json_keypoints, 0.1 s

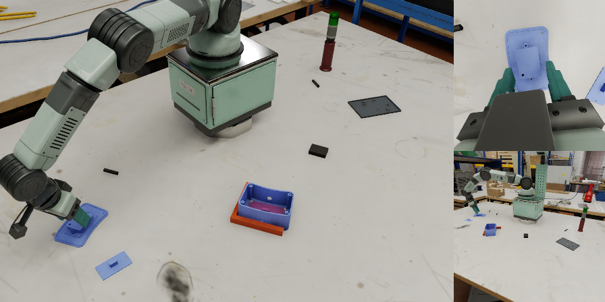R 129 -558 47, -19 32 -93, 86 51 0, 54. Camera 875 -688 816, -59 48 -65, 63 78 0
{"arm": {"points": [152.1, -596.8, 158.0, 97.7, -576.6, 46.7, 161.1, -539.1, 46.9]}}

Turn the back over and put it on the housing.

{"arm": {"points": [152.1, -596.8, 155.0, 97.7, -576.6, 43.7, 161.1, -539.1, 43.9]}}
